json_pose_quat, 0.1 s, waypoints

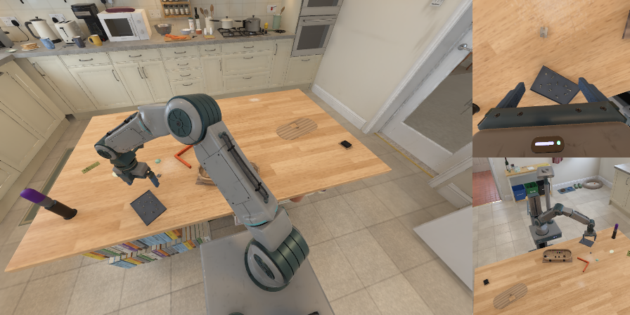R 455 420 99, 0 0 -100, -34 -94 0, 110. Base. Head -15 49. Camera -1 130 679, 64 -17 -75, -26 -97 0
{"arm": {"position": [0.455, 0.420, 0.099], "rotation": [0.000, 0.985, -0.173, 0.000], "gripper": 0.110}, "base": [0.000, 0.000, 0.000], "head": [-0.265, 0.848]}

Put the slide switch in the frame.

{"arm": {"position": [0.489, 0.412, 0.106], "rotation": [0.000, 0.904, -0.427, -0.001]}}
